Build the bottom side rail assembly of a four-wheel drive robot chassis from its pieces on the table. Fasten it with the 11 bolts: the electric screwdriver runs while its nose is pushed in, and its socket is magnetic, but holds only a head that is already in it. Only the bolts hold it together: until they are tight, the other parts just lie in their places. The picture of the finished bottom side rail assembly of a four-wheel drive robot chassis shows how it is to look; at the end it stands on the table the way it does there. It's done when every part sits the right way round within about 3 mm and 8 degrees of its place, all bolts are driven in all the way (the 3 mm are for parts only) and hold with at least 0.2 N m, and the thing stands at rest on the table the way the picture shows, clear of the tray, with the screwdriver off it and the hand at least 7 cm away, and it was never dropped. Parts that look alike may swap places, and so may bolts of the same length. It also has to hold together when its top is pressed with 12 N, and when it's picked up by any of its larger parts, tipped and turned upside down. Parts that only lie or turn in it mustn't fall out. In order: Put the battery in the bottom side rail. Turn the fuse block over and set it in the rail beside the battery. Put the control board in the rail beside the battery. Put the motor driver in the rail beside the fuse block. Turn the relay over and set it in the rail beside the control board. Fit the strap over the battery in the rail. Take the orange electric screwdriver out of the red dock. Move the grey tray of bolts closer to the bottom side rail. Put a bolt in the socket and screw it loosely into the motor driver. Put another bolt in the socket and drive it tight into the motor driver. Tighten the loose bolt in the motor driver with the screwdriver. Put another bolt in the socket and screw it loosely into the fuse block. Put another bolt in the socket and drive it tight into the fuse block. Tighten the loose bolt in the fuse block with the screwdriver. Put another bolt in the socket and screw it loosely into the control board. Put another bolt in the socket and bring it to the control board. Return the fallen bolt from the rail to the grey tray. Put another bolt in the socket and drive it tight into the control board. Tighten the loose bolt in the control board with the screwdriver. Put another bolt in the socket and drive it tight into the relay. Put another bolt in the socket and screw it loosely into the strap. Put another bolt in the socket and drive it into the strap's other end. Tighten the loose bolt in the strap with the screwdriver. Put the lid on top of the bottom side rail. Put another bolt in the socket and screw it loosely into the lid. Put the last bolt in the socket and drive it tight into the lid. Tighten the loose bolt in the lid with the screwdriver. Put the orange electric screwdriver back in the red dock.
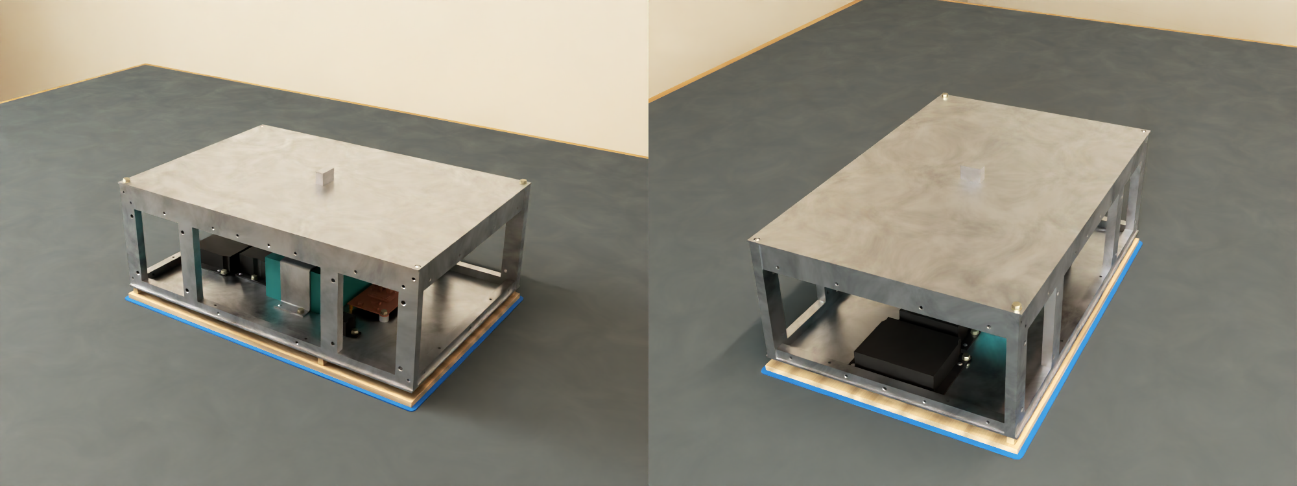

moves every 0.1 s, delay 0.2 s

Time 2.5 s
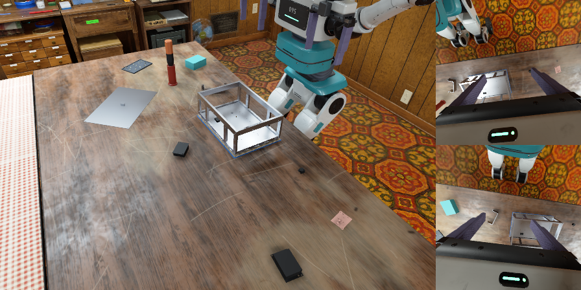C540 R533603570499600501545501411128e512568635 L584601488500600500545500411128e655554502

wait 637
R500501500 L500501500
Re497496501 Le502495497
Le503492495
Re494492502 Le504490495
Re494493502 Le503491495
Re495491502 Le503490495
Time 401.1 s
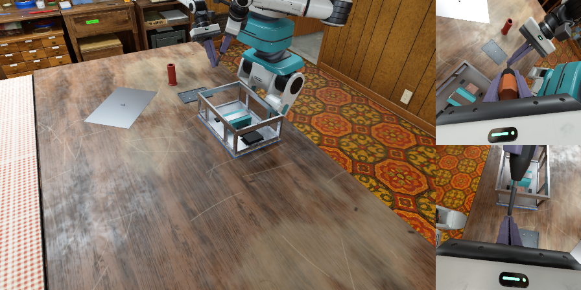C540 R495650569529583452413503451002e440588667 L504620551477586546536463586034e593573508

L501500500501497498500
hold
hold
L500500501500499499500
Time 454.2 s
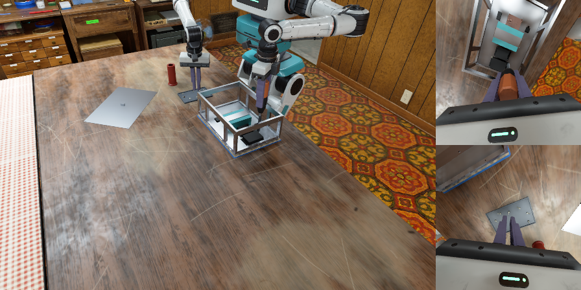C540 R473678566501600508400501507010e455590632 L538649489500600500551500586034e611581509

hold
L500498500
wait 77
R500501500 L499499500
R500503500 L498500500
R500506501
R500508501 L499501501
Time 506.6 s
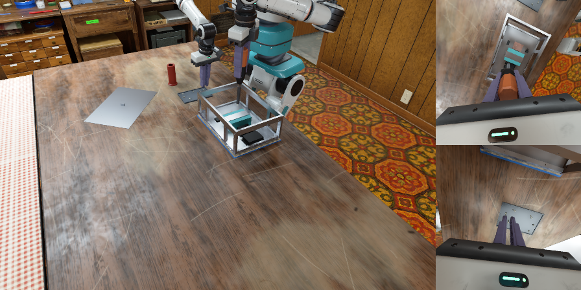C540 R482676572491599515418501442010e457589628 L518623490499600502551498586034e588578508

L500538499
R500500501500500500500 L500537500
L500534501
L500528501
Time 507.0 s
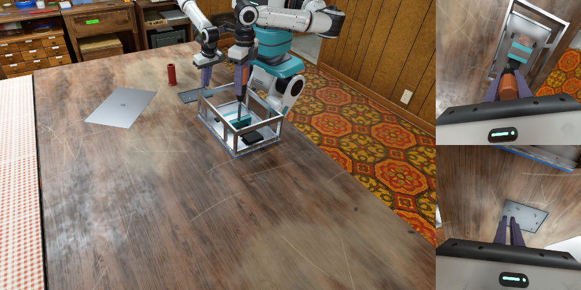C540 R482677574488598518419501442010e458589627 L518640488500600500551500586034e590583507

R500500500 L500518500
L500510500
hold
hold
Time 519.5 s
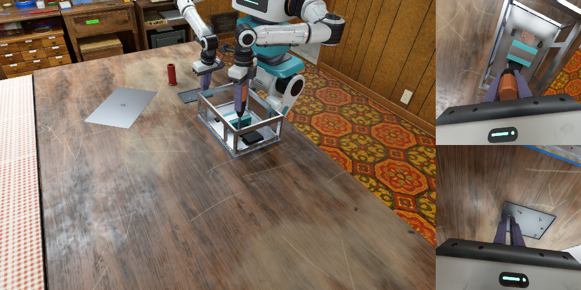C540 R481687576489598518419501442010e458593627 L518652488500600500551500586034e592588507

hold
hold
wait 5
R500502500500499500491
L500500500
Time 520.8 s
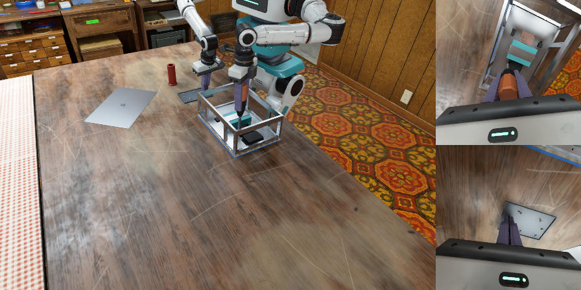C540 R481687575489598518419501441002e458593627 L519651488499600500551500586034e592588507

L500478500
L500481500
L499487500
L499493500
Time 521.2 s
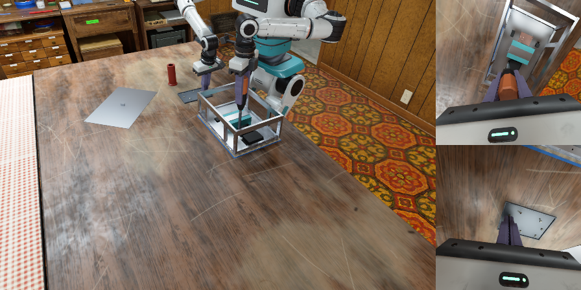C540 R481687575488598518419501441002e459593627 L519644488499600500551500586034e592585507

hold
hold
hold
hold
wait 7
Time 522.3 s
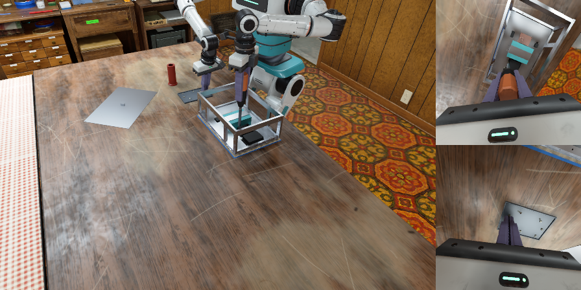C540 R481687575488598518419501441002e458593627 L519641488500600500551500586034e591584507

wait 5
R500500501 L500495500
R500498501 L500490500
R499492500 L500480500
R500485500 L500469501
R501479499498501498500 L499461508501501501500
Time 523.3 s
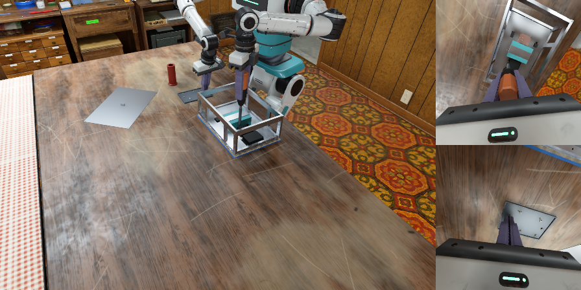C540 R481686576488598518419501441002e458593627 L519639488500600500551500586034e591584507

R504475497494502496500 L498457516503501501500e496482502
R508472494488503492500 L495464528507500503500
R513469492481503488500 L492477541510500505500
R516467491477504485500 L490488548512500505500
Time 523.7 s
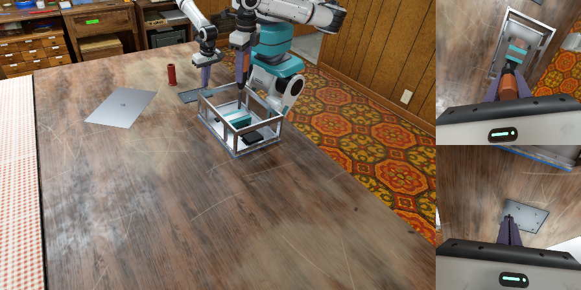C540 R482676574492599511418500443002e456588630 L518622493498600503552498585034e590578508

R518465491476505484500 L488492550513500505500
R517467492478504484500 L487496550513500506500
R515470493481503486500 L488495550513500507500
R512475494484503488500 L489494551513500506500e505504500
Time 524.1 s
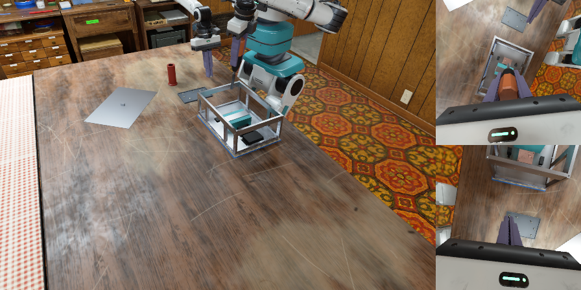C540 R489662571513596477415499448002e445585649 L513617513490597520553488584034e590578508

R509480496487502490500 L489493552513500506500
R506486497491501493500 L489494547512500506500
R504491498495501496500 L490494540510500505500
R502496499498500498500 L493495529508500504500
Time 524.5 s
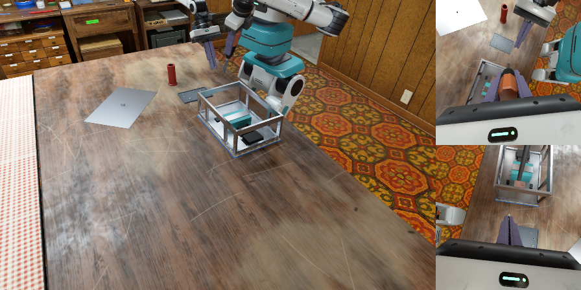C540 R494652569527586456413502451002e440589664 L509615535481591538554478581034e592580507

R500499500499500499500 L495496520505500503500
L498498510503500501500
hold
L500499500
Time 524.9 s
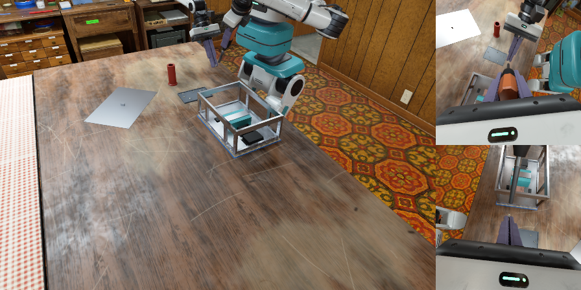C540 R495650568529583453413503451002e440590667 L506614547477586546556472578034e592582507

hold
hold
hold
hold
hold
hold
hold
L500499500
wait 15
L499500501501499500500
L498502502501496499500
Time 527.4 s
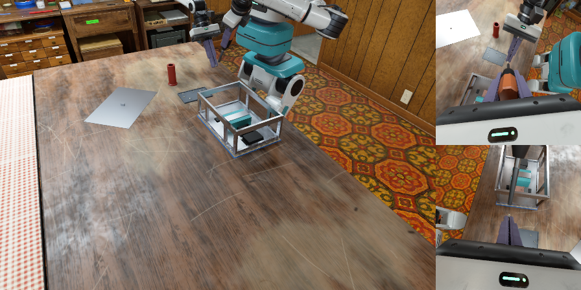C540 R495650568529583453413503451002e440590667 L506614547477585547556472578034e592582507

L497506505502493497500
L495510507503490495500
L495511507504489494500
L496507506503491495500
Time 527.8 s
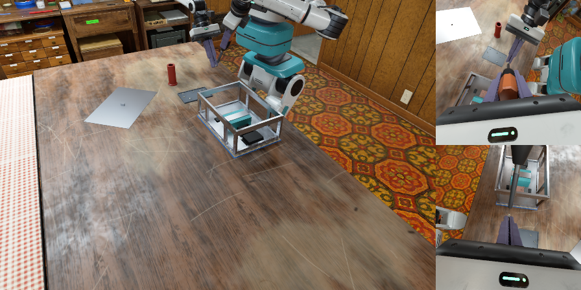C540 R495650568529583453413503451002e440590667 L505616548476585547549468582034e592582507

L498503504
L499501502500498499500
L500500500500499500500
hold
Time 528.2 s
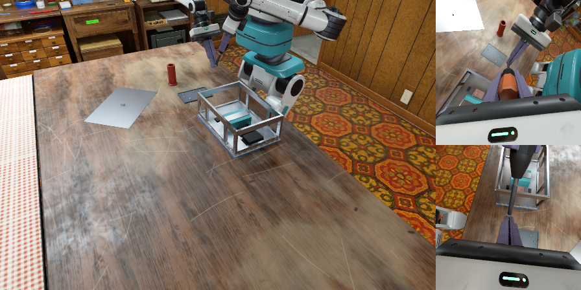C540 R495650568529583453413503451002e440590667 L503619550477585547538463585034e591583507

hold
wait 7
L500500501
L500501501
L500501501499506503500e500498500
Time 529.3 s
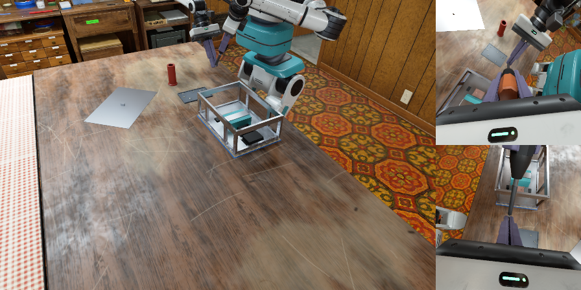C540 R495650568529583453413503451002e440590667 L503619550476585547537463585034e591583507

L500501500497512507500
L500500500500499500500
L501500500506480489500
L500499501503491495500
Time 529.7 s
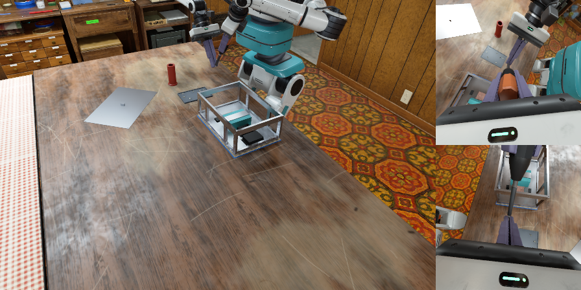C540 R495650568529583453413503451002e440590667 L503620551476585547543466584034e591583507

R500499501 L500498501496515508500
L500498501497508504500
L500498500504485492500
L499499499502493496500
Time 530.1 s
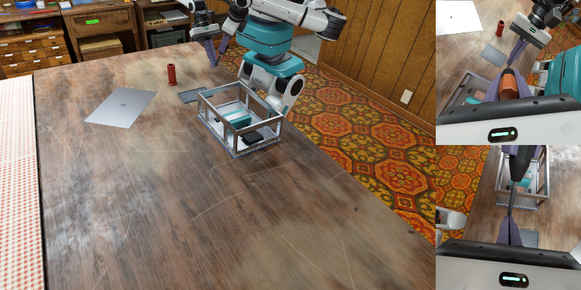C540 R495650568529583453413503451002e440590667 L503620551476585547544466583034e591583507

L499499499496515508500
L500499499498508504500
L501499499504485492500e503495501
Re500499499 L501499499502492497500
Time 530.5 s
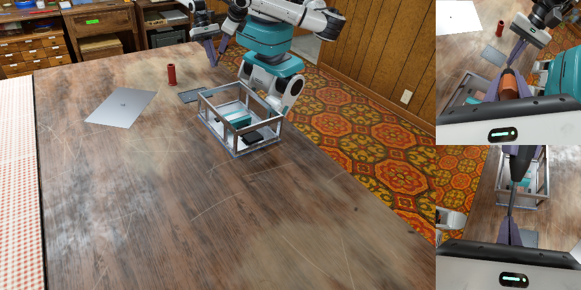C540 R494650568529583453413503451002e440589667 L503620551477585547544466583034e590584507

L501499500494518511500
L500498500489534519500
L500500500489537520500
hold
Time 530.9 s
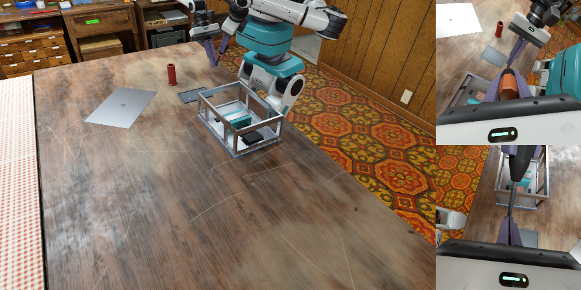C540 R495650568529583453413503451002e440589667 L503620551476585547558474577034e591583507

L501499500500500501500
L501498500502494497500
L500498500501497498500
R500500500
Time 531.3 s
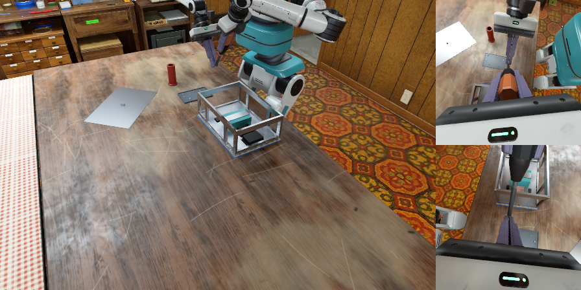C540 R495650568529583453413503451002e440589667 L503620551476585547570481569034e591585507

L500499500
hold
hold
hold
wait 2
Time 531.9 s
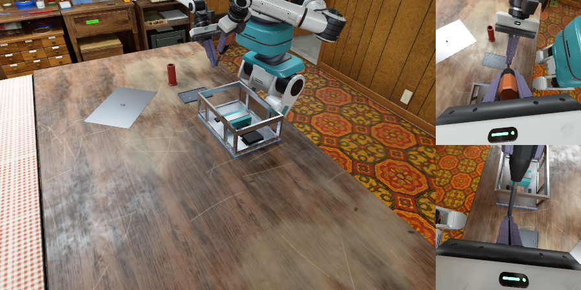C540 R495650568529583453413503451002e440589667 L503620551476585547569481569034e591584507

hold
hold
R500501500500500500514
R500501500500500500508
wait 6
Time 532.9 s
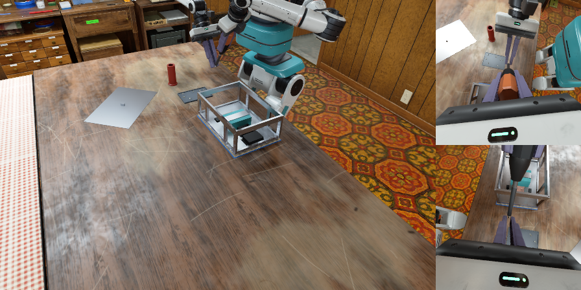C540 R495650568529583453413503451010e440589667 L503620551476585547569481569034e591584507

hold
hold
hold
hold
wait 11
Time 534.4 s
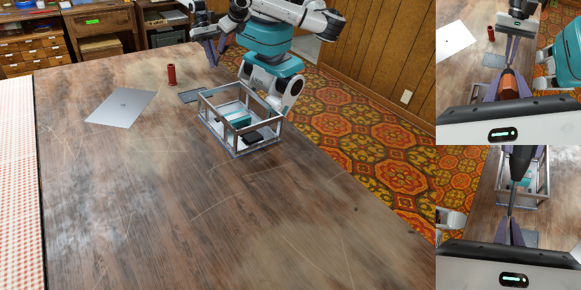C540 R495650568529583453413503451010e440589667 L503620551476585547569481569034e591584507

hold
hold
hold
hold
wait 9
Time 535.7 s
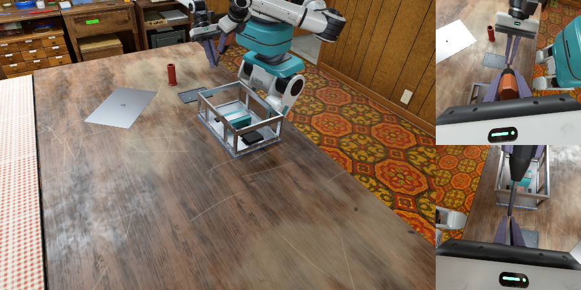C540 R495650568529583453413503451010e440589667 L503620551476585547569481569034e591584507

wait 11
R500498501 L501497499
R499495504 L502494497
R496493504501503499500 L504491492499500500500
R491495501505510495500 L508491484497500499500
R488500497509519490500 L513494474494500497500
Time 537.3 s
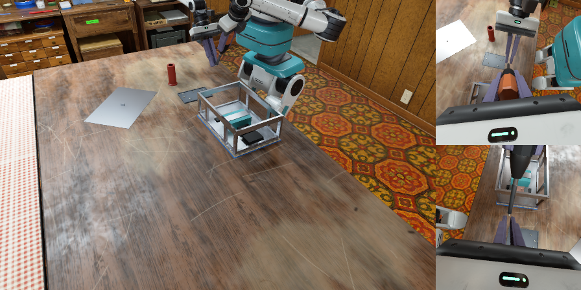C540 R494648569529583453412504453010e439589668 L504618549476585547570481569034e591584507

R486508492513527487500 L518498466491501496500
R486514490515532485500 L520500461489502495500
R486516491515535485500 L521502458488502495500
R487516493515536486500e503499486 L522502457488501495500
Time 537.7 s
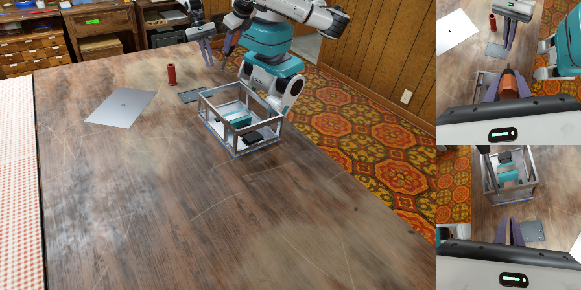C540 R488651567528586457404526491010e440589665 L511617536482591536570486570034e594582507

R487516495515536487500 L524501457488501495500
R489515496514536487500 L524501458488502495500
R490516498514537488500 L524502459488502494500
R490515500514537489500 L524501459488501494500
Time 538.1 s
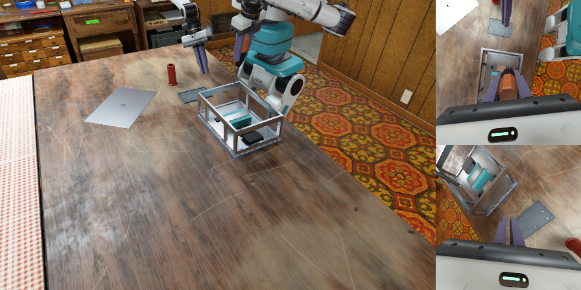C540 R483657564525589462418540541010e441589660 L520618519488597522570493571034e597580507

R492514503514537489500e502498492 L524502458488501495500
R493514505513538490503 L521507463490502495500
R494514506513538491503 L514518475493501496500
R496515508512538491503 L507527487496500498500e509506501
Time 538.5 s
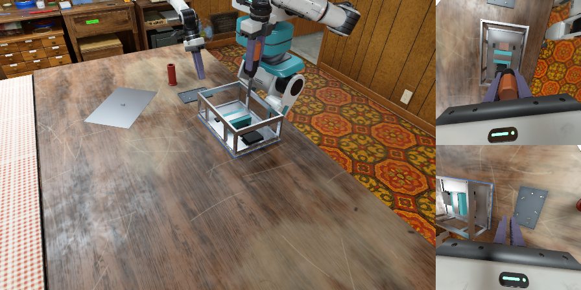C540 R479664565521593469462537584010e442590656 L530620501497600505571499570034e601580508

R497516510512539492496 L502532495
R497515512512539492500 L500532499
R497514513512539493500 L500533501
R498513513511538494500e501498498 L500531501
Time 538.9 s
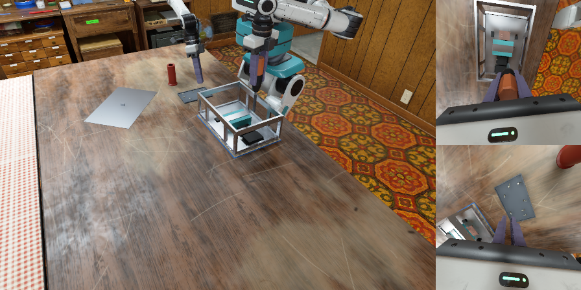C540 R477671569517596476527519594007e443591654 L533634496499600500572500570034e605584508

R500512513509533495500 L500527501
R500510512507527497500 L500521500
R500508510505518498500 L500515500
R500504505503510499500 L499508500
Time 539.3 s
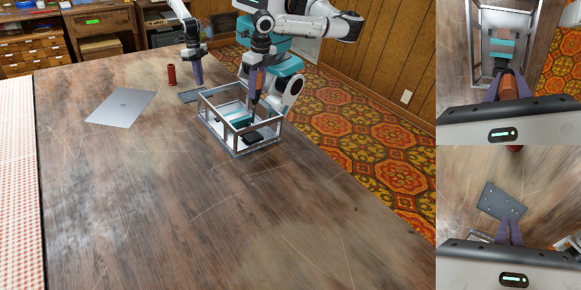C540 R477677575513597482570504571007e443591654 L533647496499600500572500570034e607587508

hold
R501500501500501500500
hold
hold
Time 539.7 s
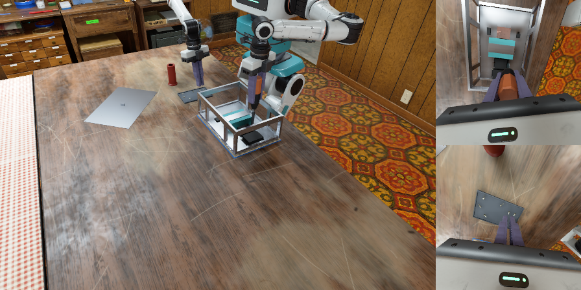C540 R477678576512598483577502564007e443591654 L532649496499600500572500570034e607587508

hold
hold
hold
hold
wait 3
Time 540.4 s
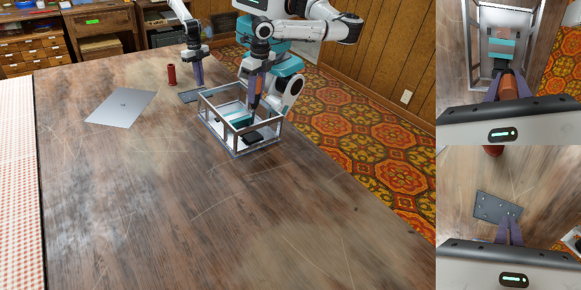C540 R477678576512598483577502564007e443591655 L532649496499600500572500570034e607587508

hold
hold
hold
hold
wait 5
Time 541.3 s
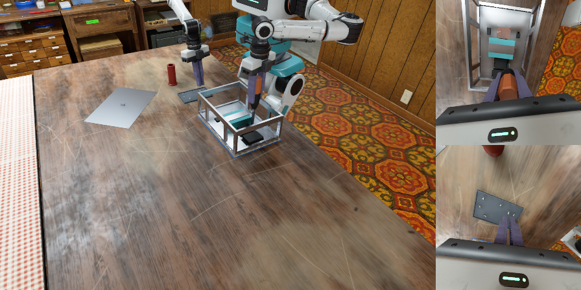C540 R477678576512598483577502564007e443591655 L532649496499600500572500570034e607587508

hold
hold
hold
hold
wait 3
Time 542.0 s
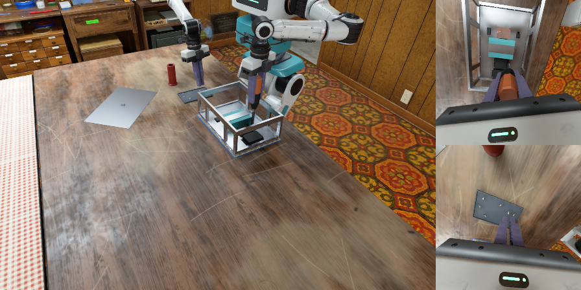C540 R477678576512598483577502564007e443591655 L532649496499600500572500570034e607587508

hold
hold
hold
hold
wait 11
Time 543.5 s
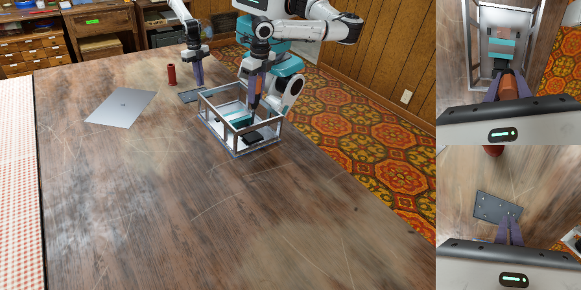C540 R477678576512598483577502564007e443591655 L532649496499600500572500570034e607587508

hold
hold
hold
hold
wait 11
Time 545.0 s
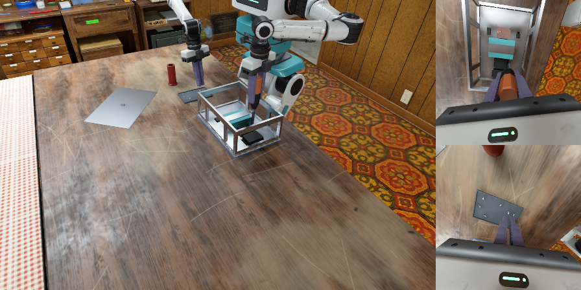C540 R477678576512598483577502564007e443591655 L532649496499600500572500570034e607587508

hold
hold
hold
hold
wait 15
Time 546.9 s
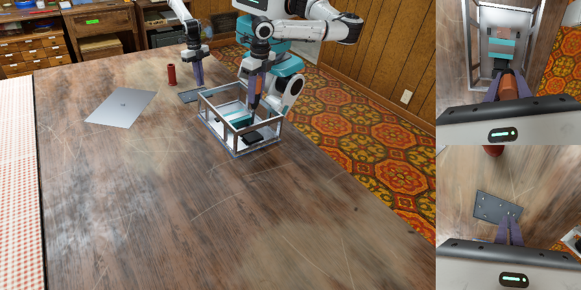C540 R477678576512598483577502564007e443591655 L532649496499600500572500570034e607587508

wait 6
L500499500
R500501500 L499500498
R500504499 L499501497
R501506499 L499501499
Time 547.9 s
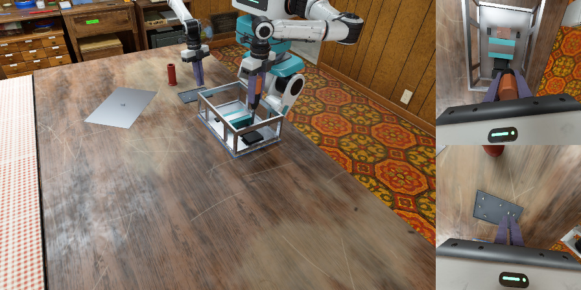C540 R477678576512598483577502564007e443591655 L532649496499600500572500570034e607587508

R502508498 L499501500
R502510498501501500500
R501511498
R501509498 L499499500
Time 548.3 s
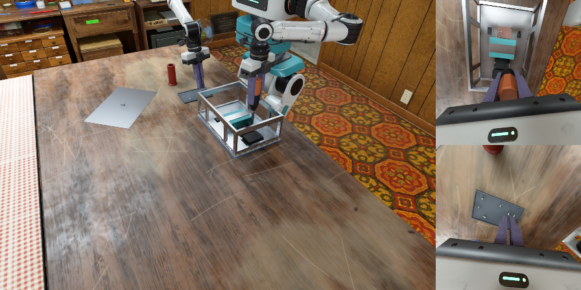C540 R478681576512598483577501564007e443593653 L532650495499600500572500570034e606588508

R501507499 L499499500
R500505500 L500499499
R500504500 L501499499
R500503500 L501499500
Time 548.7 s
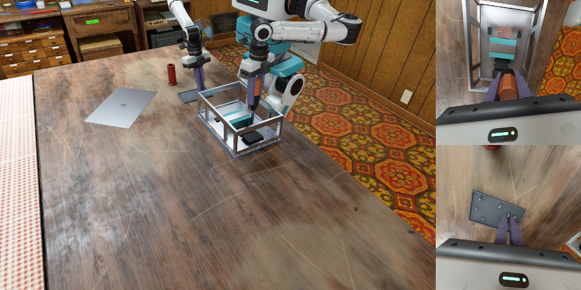C540 R478685575512598484577501564007e444595652 L532650495500600500572500570034e606588508

R500503500 L501499501
R500502500
R501502499 L500499501
R501503499
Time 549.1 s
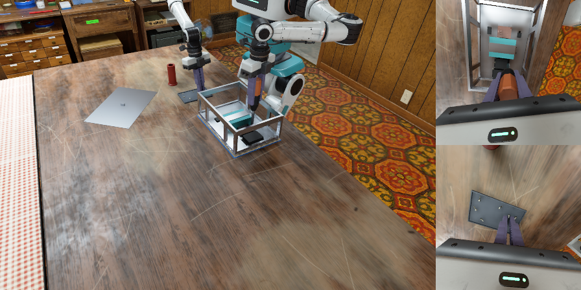C540 R478686575512598484577501564007e444596652 L532650495499600500572500570034e607588508

R501503500 L499500500
R501502500 L499501500
R500503500
hold
